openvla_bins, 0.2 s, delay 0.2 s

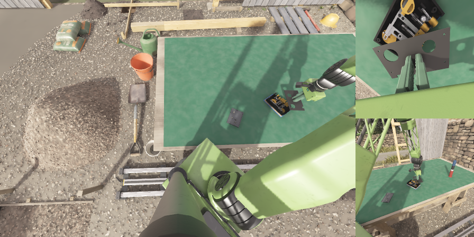R 723 -114 740, 2 35 94, 4 -94 34, 7. Base. Camera 713, 0 -36 -93

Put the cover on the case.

112 131 135 127 110 84 0 128 128 128
